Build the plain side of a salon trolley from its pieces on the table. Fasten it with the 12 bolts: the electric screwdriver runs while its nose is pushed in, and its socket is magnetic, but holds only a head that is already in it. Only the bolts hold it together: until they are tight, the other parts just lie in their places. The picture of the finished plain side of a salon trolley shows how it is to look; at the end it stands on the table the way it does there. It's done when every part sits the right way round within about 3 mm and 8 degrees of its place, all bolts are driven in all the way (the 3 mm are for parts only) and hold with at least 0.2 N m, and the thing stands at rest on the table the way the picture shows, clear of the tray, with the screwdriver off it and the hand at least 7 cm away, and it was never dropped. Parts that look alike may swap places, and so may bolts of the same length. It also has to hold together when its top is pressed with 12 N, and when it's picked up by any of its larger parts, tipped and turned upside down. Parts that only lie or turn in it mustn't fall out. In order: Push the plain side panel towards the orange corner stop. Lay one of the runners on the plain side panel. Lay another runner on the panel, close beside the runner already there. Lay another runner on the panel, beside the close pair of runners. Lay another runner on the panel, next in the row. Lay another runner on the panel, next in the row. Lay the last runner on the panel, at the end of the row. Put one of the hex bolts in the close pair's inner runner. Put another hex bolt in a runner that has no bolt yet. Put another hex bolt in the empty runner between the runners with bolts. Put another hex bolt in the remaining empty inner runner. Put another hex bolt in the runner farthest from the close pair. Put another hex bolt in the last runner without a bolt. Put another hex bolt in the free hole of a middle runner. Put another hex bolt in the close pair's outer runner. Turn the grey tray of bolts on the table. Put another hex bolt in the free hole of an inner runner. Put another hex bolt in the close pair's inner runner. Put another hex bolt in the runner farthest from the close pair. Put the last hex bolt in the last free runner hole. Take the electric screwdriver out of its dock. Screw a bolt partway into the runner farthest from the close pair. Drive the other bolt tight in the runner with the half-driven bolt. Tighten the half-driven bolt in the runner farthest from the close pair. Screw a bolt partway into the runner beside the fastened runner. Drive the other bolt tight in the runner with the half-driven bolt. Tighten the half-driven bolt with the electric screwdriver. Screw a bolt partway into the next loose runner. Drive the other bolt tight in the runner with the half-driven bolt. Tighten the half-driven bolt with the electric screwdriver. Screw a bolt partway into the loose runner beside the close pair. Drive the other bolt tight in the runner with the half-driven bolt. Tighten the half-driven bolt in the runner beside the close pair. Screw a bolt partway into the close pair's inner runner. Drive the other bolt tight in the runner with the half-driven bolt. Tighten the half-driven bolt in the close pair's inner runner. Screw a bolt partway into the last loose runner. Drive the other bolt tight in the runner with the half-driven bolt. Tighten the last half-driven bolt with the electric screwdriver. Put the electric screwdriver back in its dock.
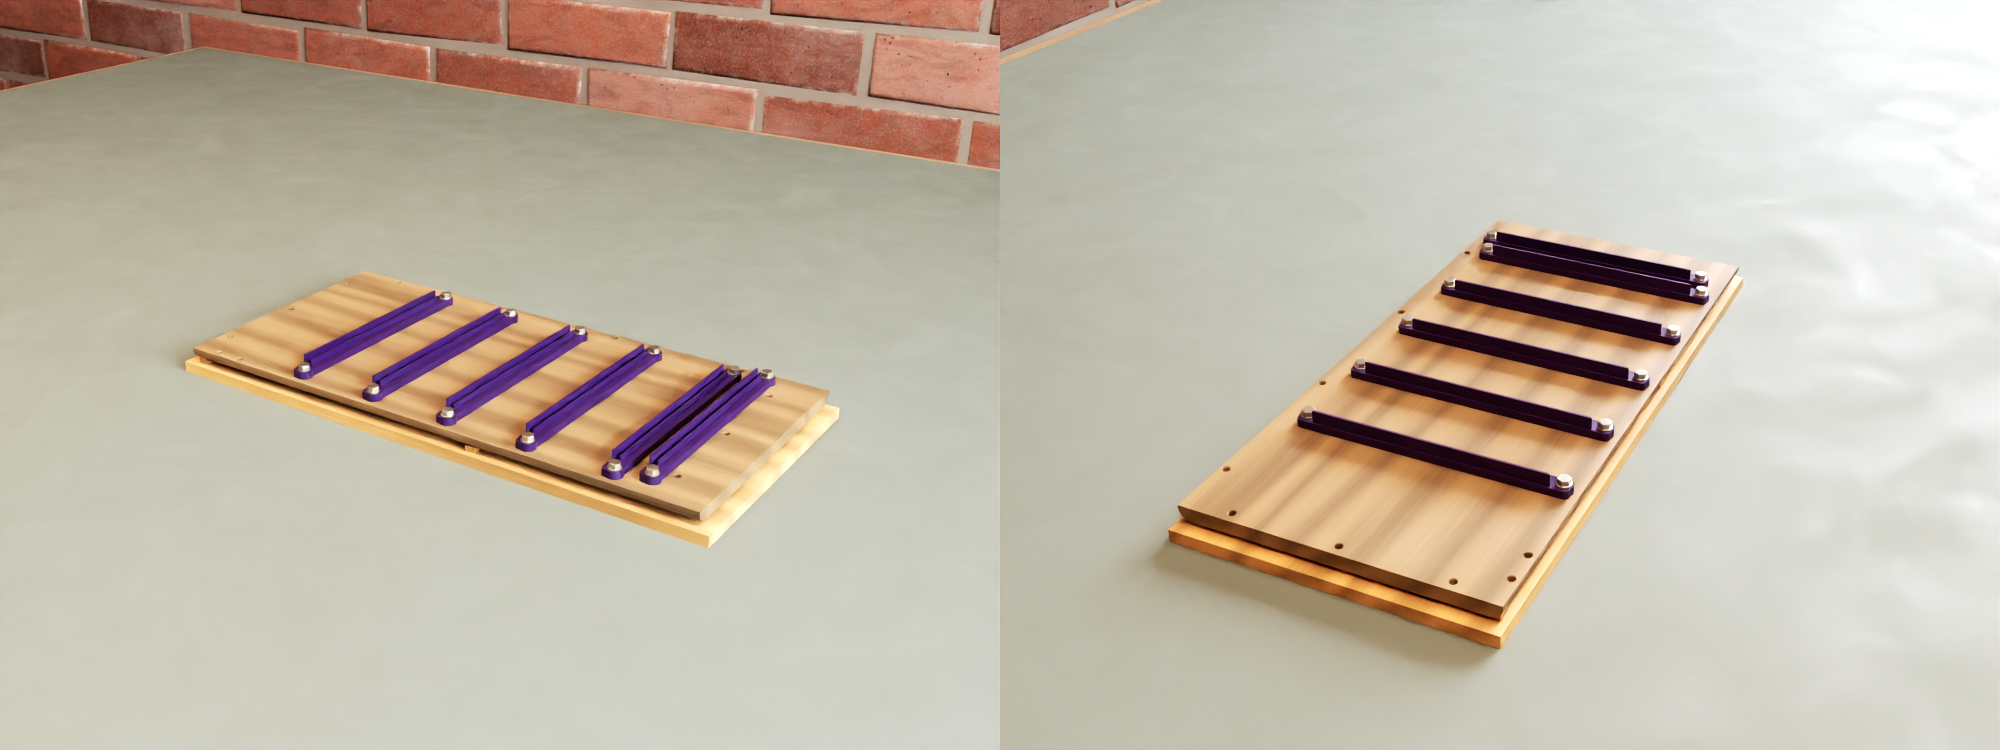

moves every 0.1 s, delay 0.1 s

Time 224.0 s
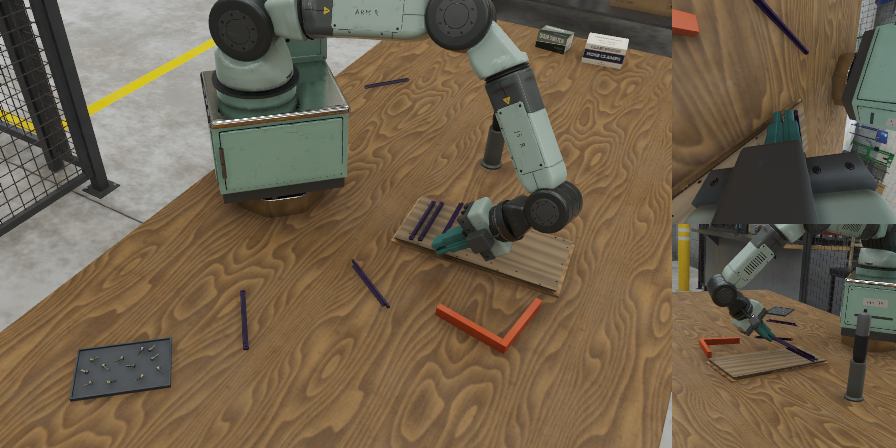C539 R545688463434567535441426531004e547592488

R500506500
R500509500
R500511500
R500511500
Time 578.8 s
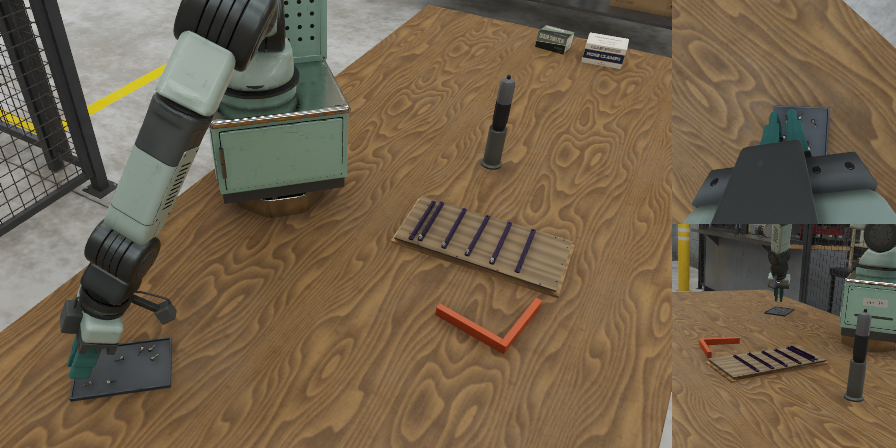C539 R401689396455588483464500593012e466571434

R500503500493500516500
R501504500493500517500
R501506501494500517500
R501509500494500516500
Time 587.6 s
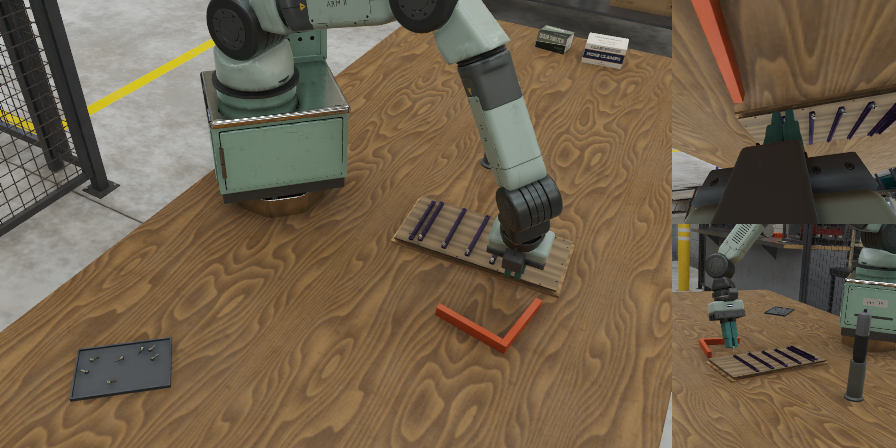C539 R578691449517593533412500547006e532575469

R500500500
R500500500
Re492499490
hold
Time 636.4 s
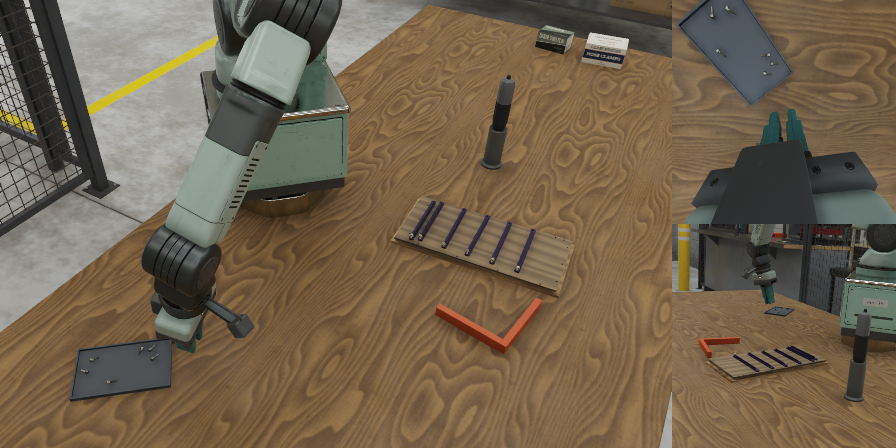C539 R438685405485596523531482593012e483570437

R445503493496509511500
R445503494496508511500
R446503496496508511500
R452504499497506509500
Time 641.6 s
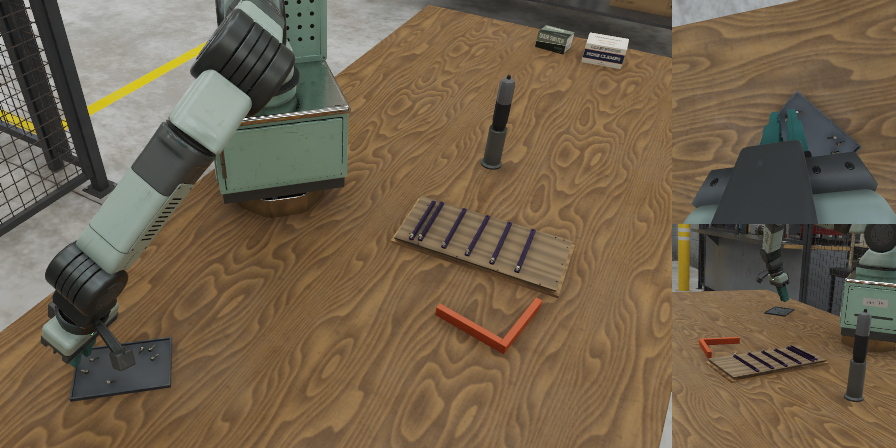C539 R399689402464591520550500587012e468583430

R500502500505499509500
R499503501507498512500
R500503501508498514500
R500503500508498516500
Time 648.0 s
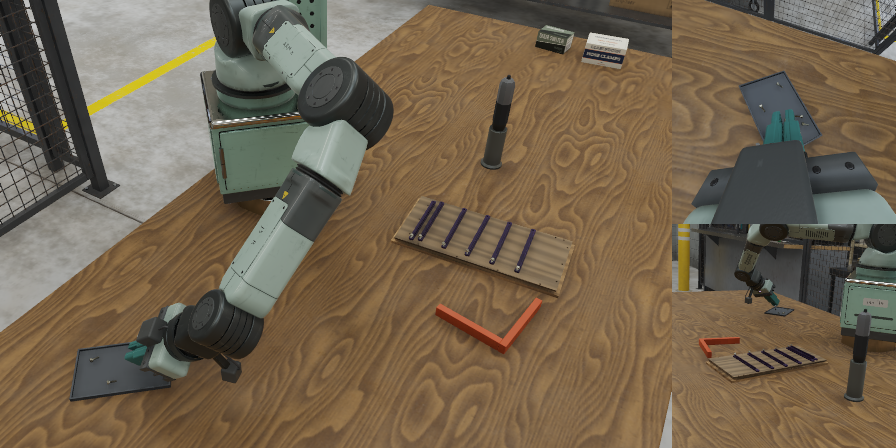C539 R423689403431565530513470595006e500601436

R553496508515479488500
R554496510516478488500
R552497511516478489500
R551498512515478489500
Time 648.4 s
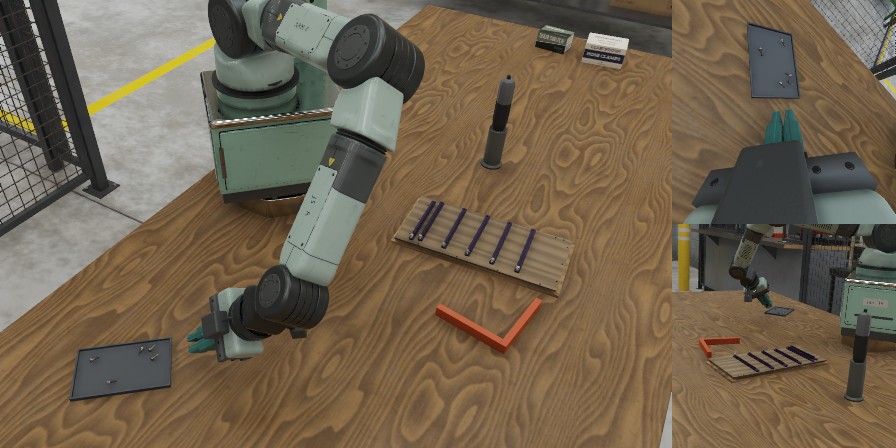C539 R446687407434571524477450583006e510589443

R551499515515477489500
R549498516515476490500
R548498517515475491500
R547498518514475491500
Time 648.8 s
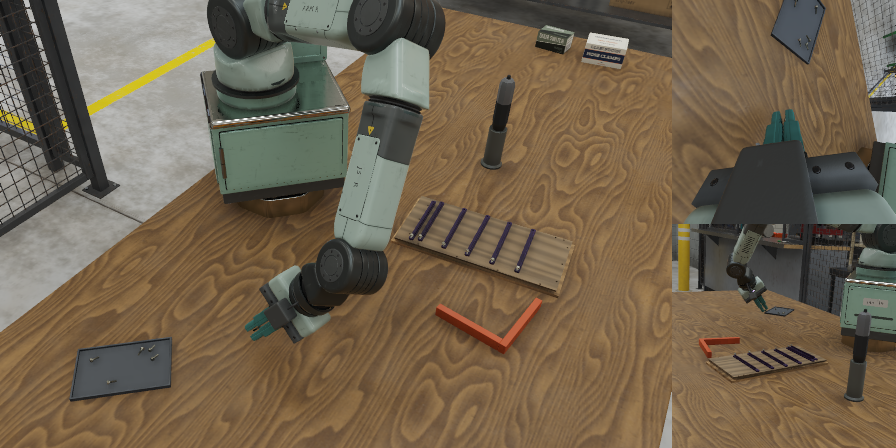C539 R468686413438576518442440556006e517579451

R547499520514475491500
R543499520514475492500
R542500521513474493500
R543500522513473493500
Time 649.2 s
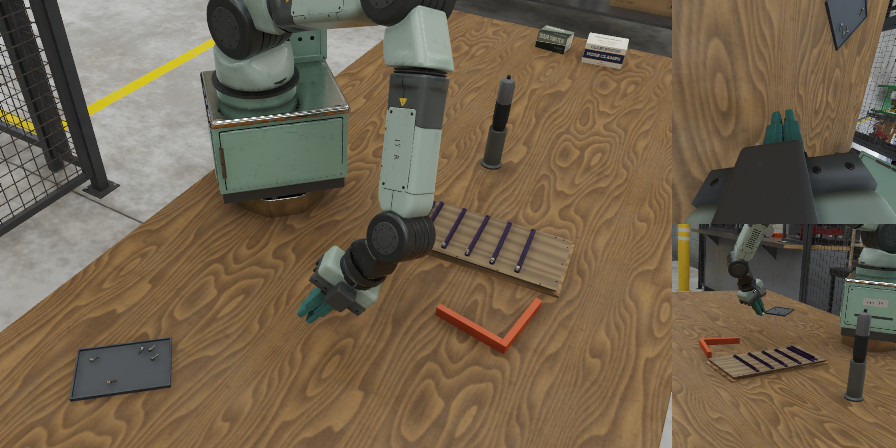C539 R488686421442581511421441516006e521571459

R542499522513473494500
R541499523512473495500
R540500524512472495500
R539500525512472495500
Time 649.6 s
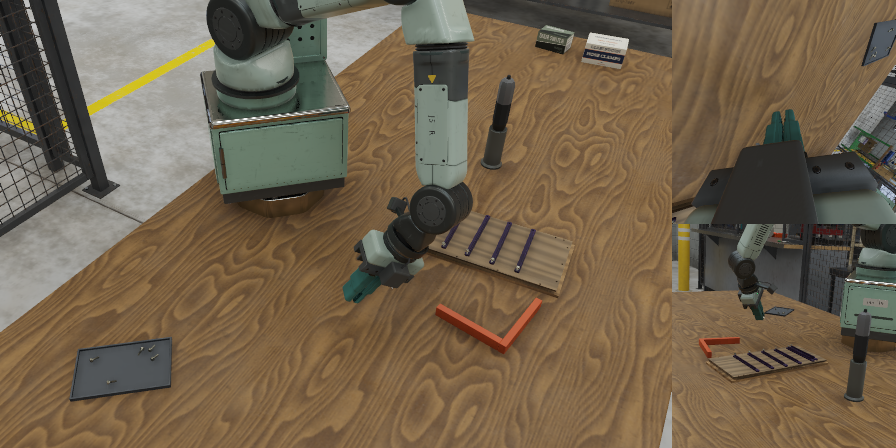C539 R508686432447585502420451467006e526564468

R538500526511472496500
R537500526510472497500
R538500527511471497500
R537500527510471498500
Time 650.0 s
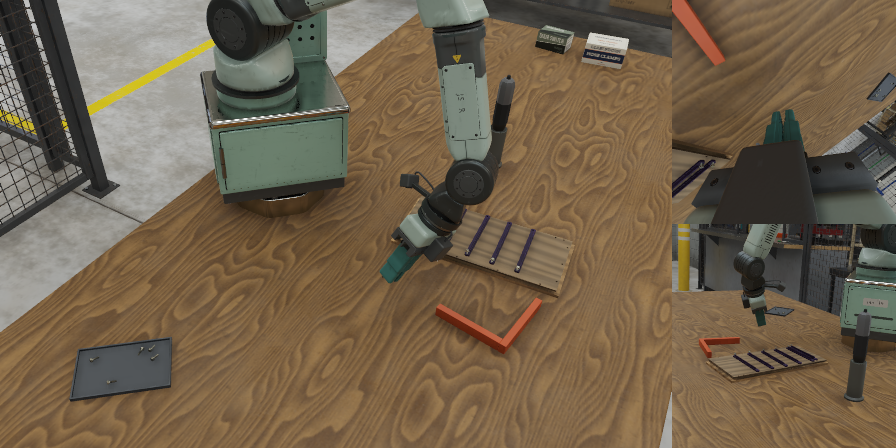C539 R524685443452588495440463429006e529561475

R536501527509471498500
R536501528509471499500
R536501528509471500500
R535501530508471500500
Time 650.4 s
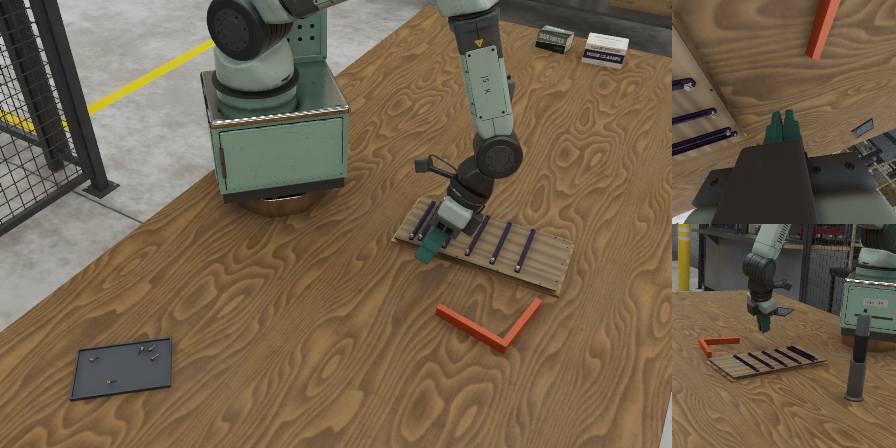C539 R540686455458590487477476406006e532561482

R534502531508471501500
R534502532507470502500
R534502533507470502500
R534503534506470502500
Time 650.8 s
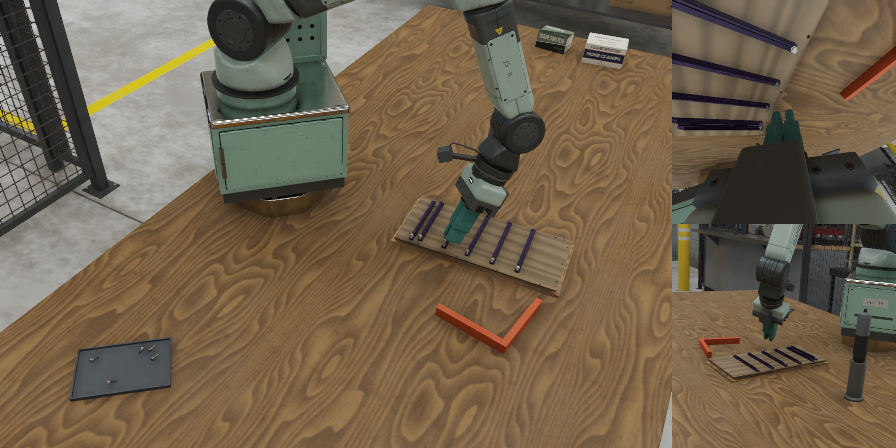C539 R555686469463591479521486403006e537562489

R533504535506470503500
R533505538505470504500
R532505537505471504500
R529505536504476504500
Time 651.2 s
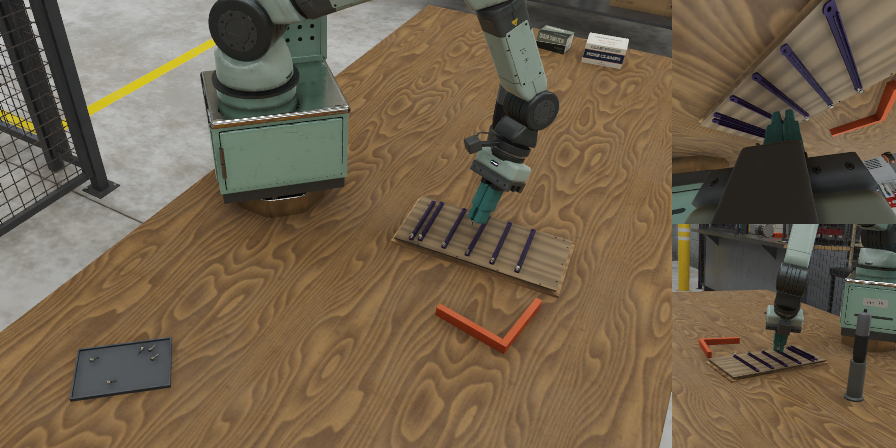C539 R568688483468591472557495418006e541566495

R525506533502483503500
R518507524501491501500
R510506514
R505504506
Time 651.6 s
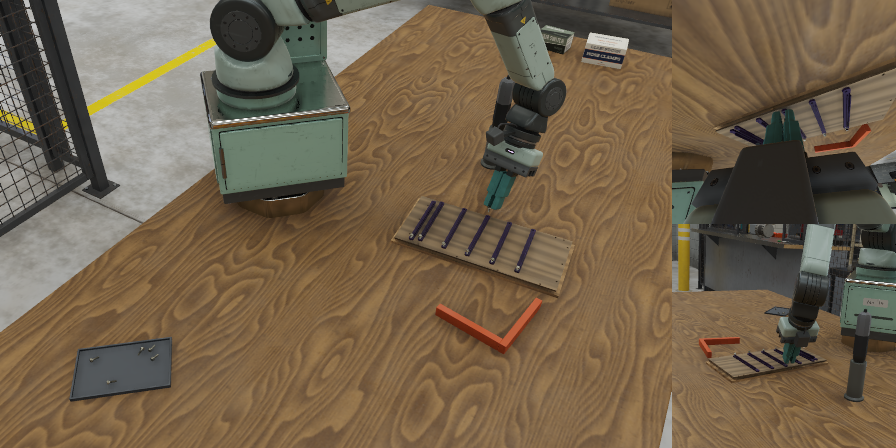C539 R578691495471591469573500432006e546573504

R501502502
hold
hold
hold
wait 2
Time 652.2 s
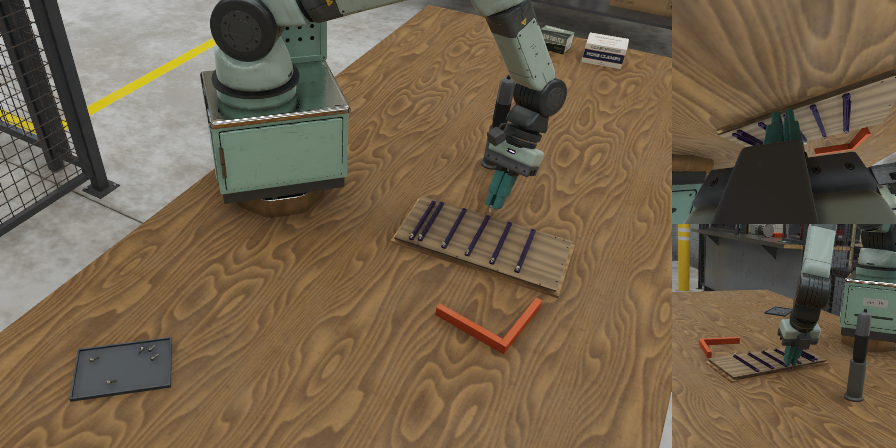C539 R578691496472591469573500432006e546573504

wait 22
R499500499
R498501497
R498503496
R498504497
R498503498
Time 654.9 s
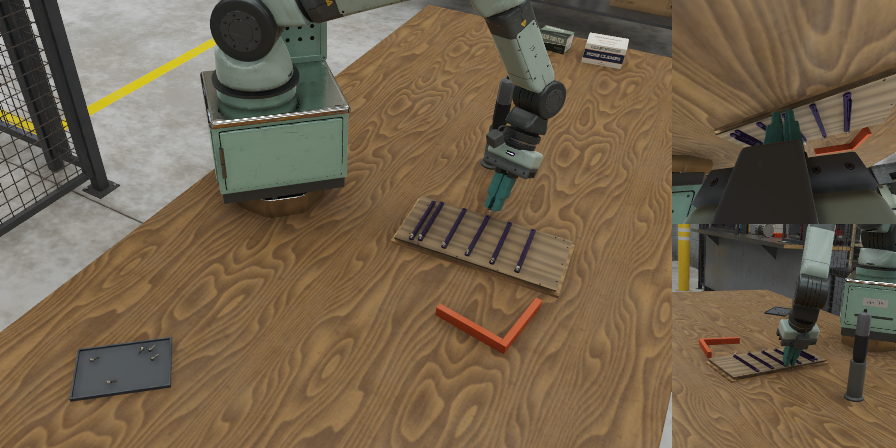C539 R577692494471591469573500432006e546573503

hold
hold
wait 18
R500501500
hold
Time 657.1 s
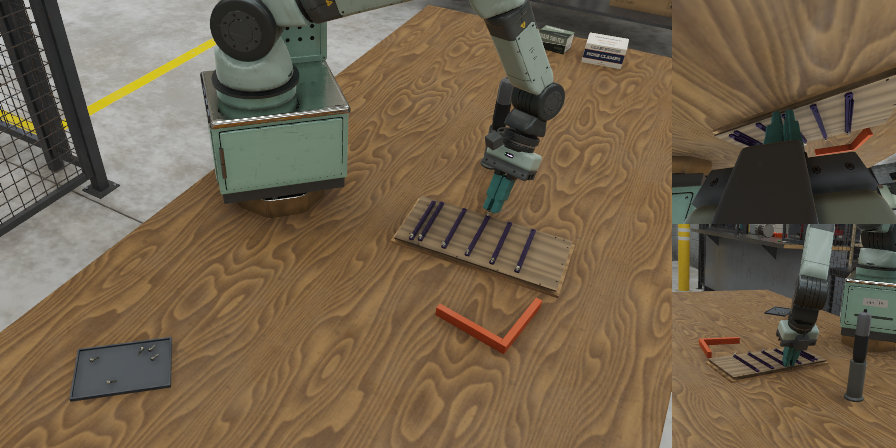C539 R577693494472591469573500432006e546574503

R500501500
R500502500
R500503500
R499502500
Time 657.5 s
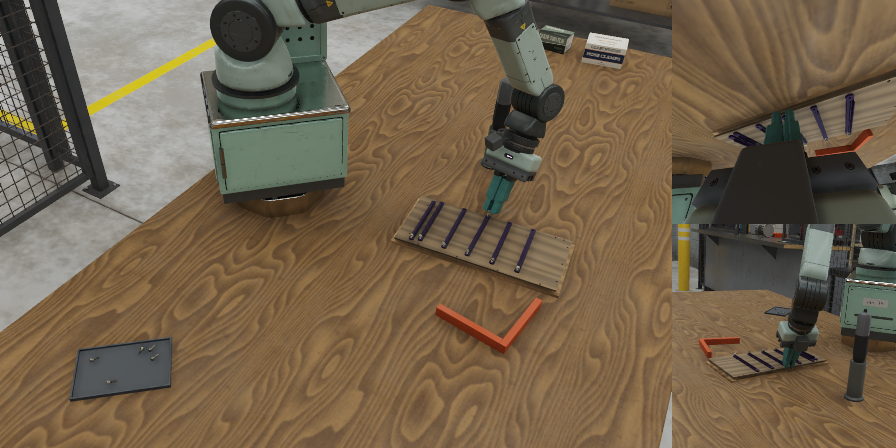C539 R577693494471591469573500432006e546574503

R499502500
R499502501
hold
R499501500
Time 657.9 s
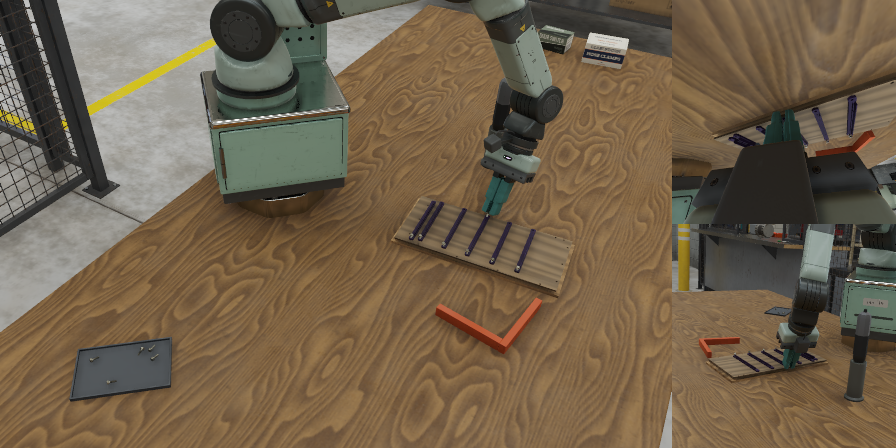C539 R576694494472591469573500432006e547574503

R499502500
R499502500
R499502500
hold
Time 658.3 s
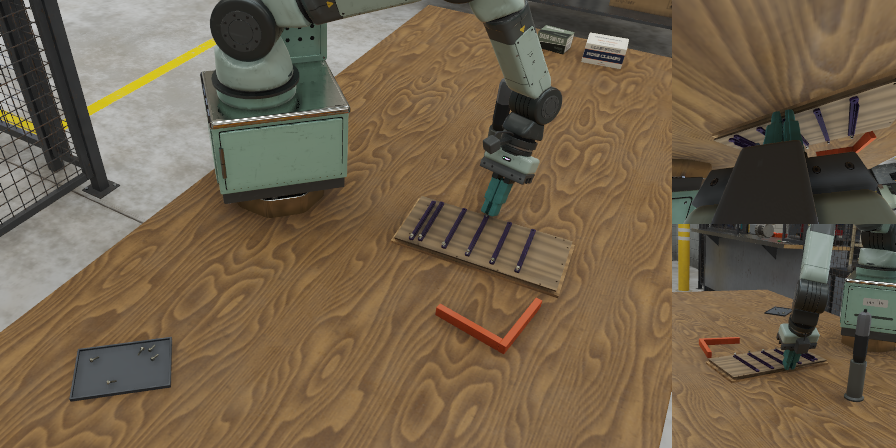C539 R576695494472591469573500432006e547575503

hold
hold
hold
hold
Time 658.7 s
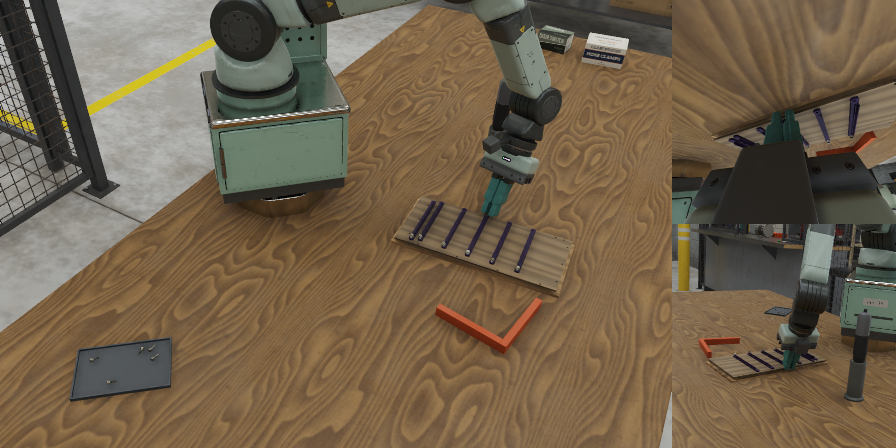C539 R576695494472591469573499432006e547575504

hold
hold
hold
hold
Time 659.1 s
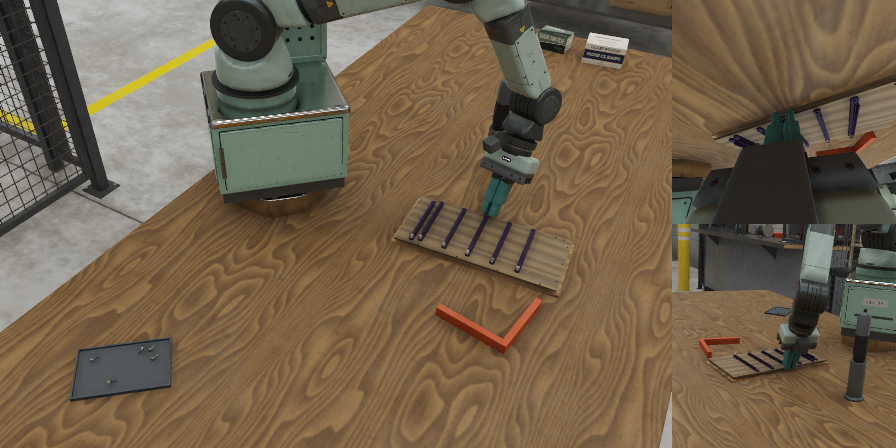C539 R576695494472591469573499432006e547575504

hold
Re501500505
hold
hold
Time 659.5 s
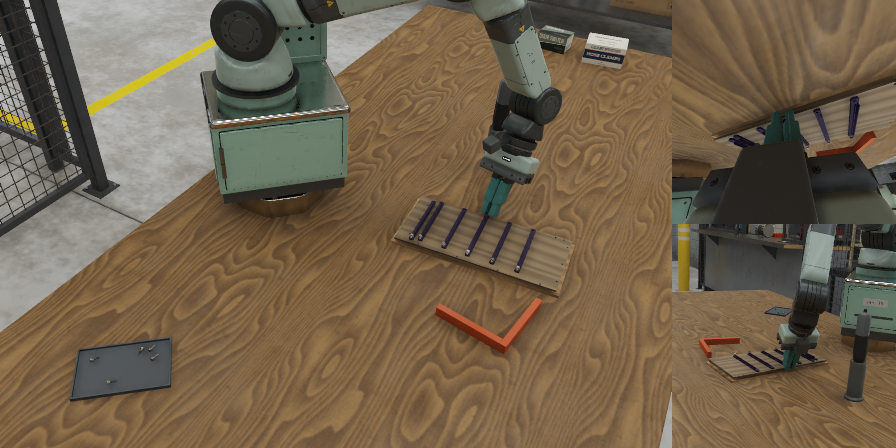C539 R576695494471591469573499432006e547575504

R500501500
hold
hold
hold
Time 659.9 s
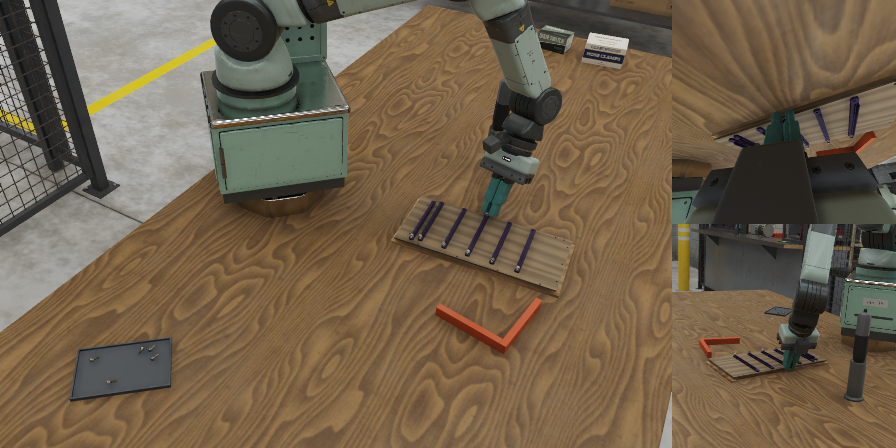C539 R576695494471591469573500432006e547575505

R500500500500500500514
R500500500500500500506
hold
hold
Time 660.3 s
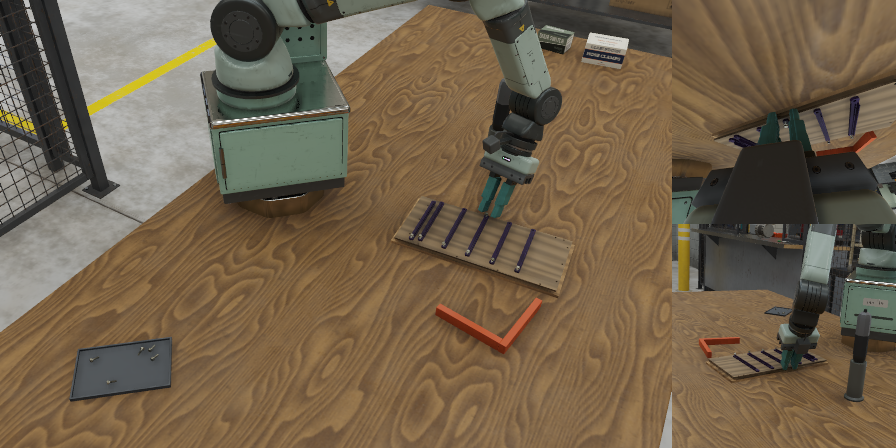C539 R576695494471590469573499432013e547575505

hold
hold
hold
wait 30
R500496500
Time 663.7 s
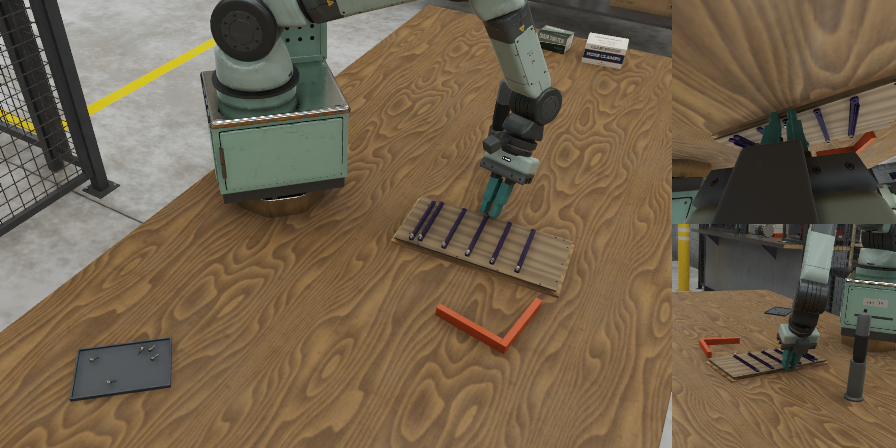C539 R576695494471591469573499432012e547575505

R500490500
R495488493499503499500
R489489483498507497500
R484491476496511495500
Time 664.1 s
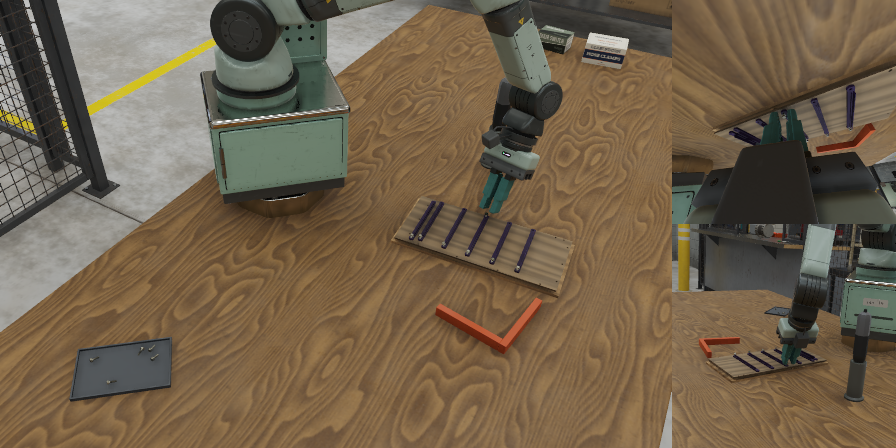C539 R574691491472591469570497428012e545570503

R482493473495515494500
R479495471495517494500
R477496470495517494500
R476496470494516494500
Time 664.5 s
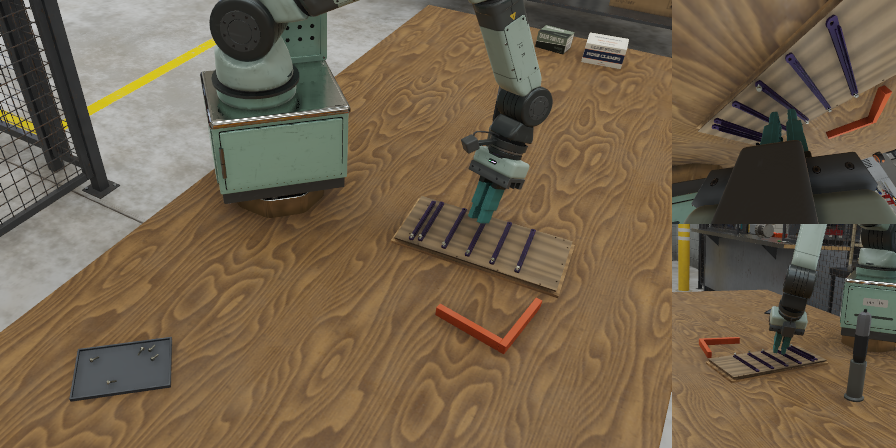C539 R566688480473591468553487416012e542565501

R475496470494517493500
R474496471495517493500
R473497471495517493500
R473498472495516494500
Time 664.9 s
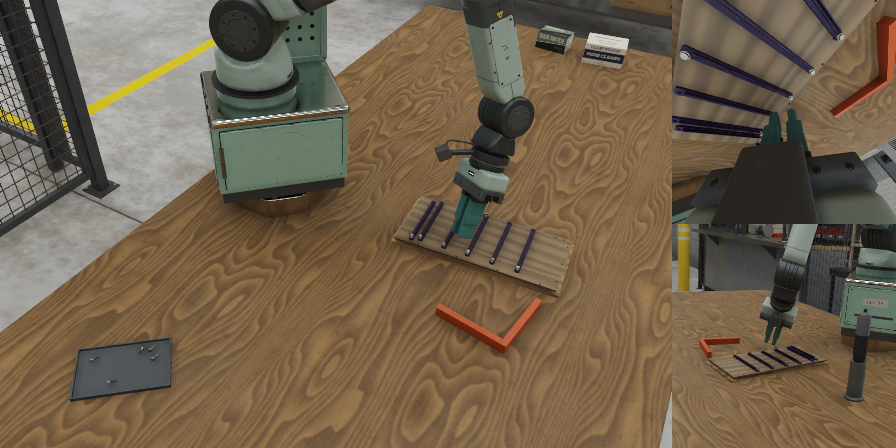C539 R553687466474591468525474407012e538559498

R473498473495516494500
R472497473495517493500
R471498474495517493500
R471498475495516493500
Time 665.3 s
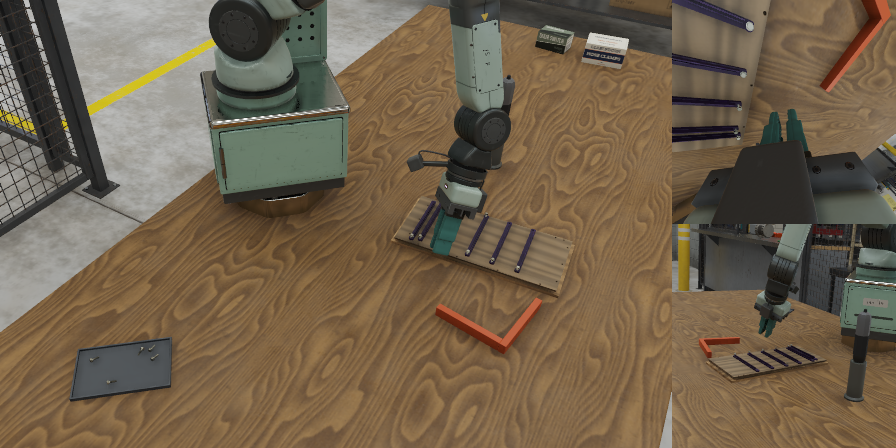C539 R543686456475591467502467406012e536557496

R470498475495517493500
R469498476495517493500
R468499477495517493500
R468499477495517493500
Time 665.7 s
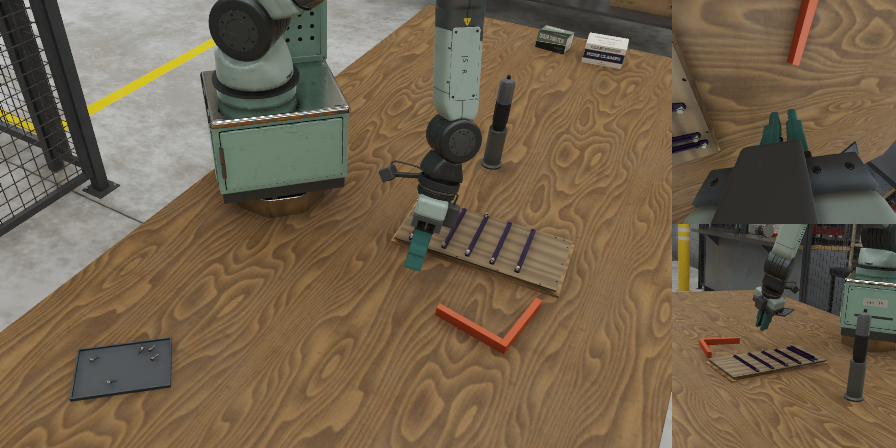C539 R528685444477591467471461413012e535556493

R468499478495516493500
R467499478495516493500
R467499480496516493500
R465499480496517493500
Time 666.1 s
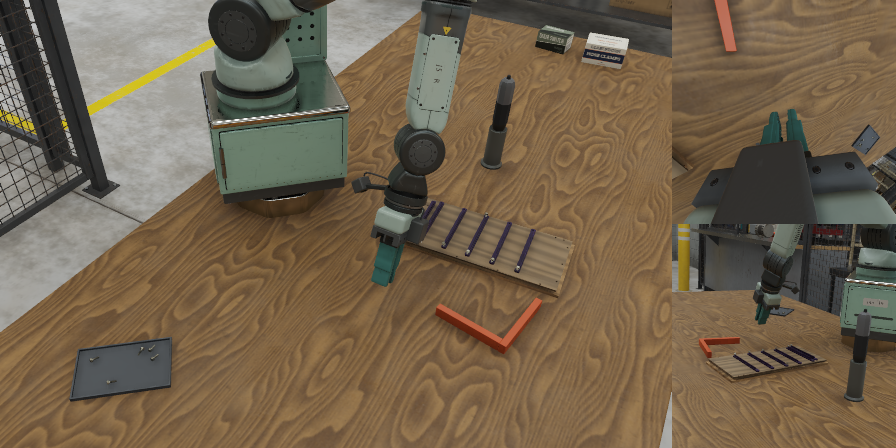C539 R514685435478591466447459425012e534557488

R464499480495517493500
R465499481495517493500
R464500482496517493500
R462500483496517493500
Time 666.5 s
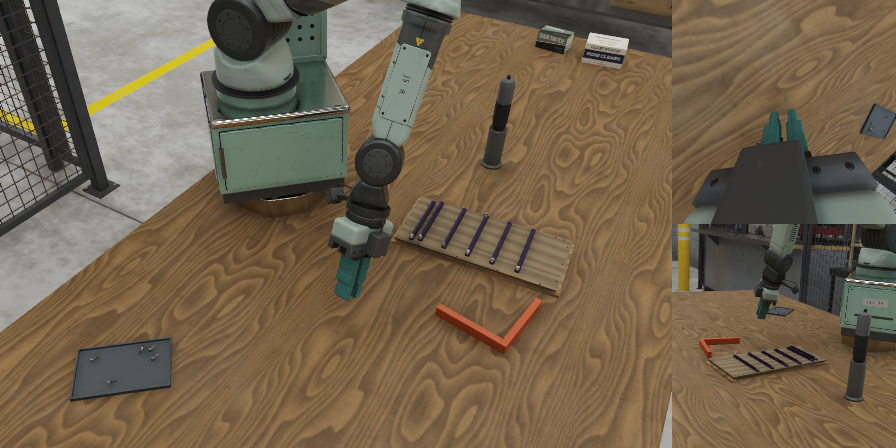C539 R498685427479591465426462445012e530558479

R462500483496516493500
R461500484496516493500
R461500485496516493500
R460500486496517492500
